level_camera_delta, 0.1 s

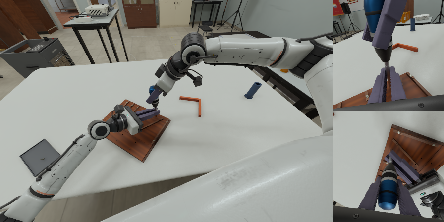R -65 336 360, -52 83 19, -34 1 -94, 37. L -52 430 358, 72 34 60, 64 1 -77, 10. Base. Head -20 50. Camera 495, 0 77 64, 100 0 0

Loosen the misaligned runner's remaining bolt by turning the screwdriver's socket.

R501499501500507500490 L500500500500500500490 B500500500
